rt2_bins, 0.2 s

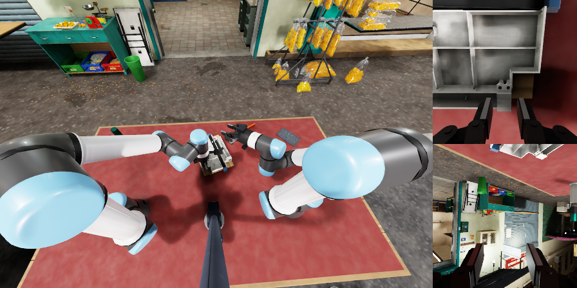R 399 -97 258, 68 67 -31, -71 70 -3, 50. L 293 46 71, 0 0 -100, -95 -31 0, 29. Camera -89 -5 852, 56 -4 -83, -6 -100 0

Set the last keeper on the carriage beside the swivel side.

0 128 128 128 128 128 128 107 129 132 151 128 128 128 168
